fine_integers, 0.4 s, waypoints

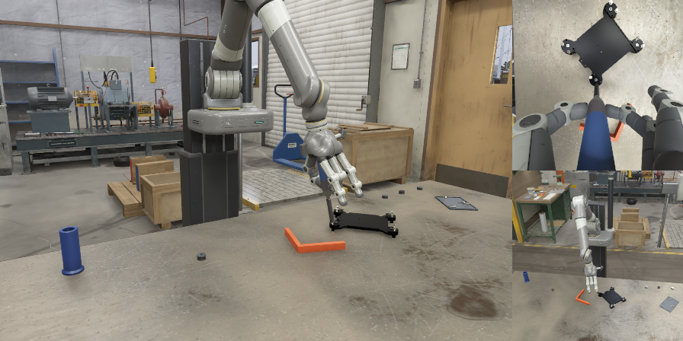R 555 98 137, 3 23 -97, 100 1 4, 22, tips 0 -26 157, 30 95 177, 0 20 160, -30 95 176. Base. Camera 1361 -598 426, -85 48 -22, 49 87 0
55458,9754,13719,-20952,-21343,-2820,2233,0,-2567,15702,3034,9482,17655,0,1996,15958,-3034,9465,17631,0,0,0

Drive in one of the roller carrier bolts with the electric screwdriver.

55457,9904,13283,-21083,-21311,-2748,773,0,-1164,15109,3034,9473,17662,0,-485,14447,-3034,9474,17624,24,0,1
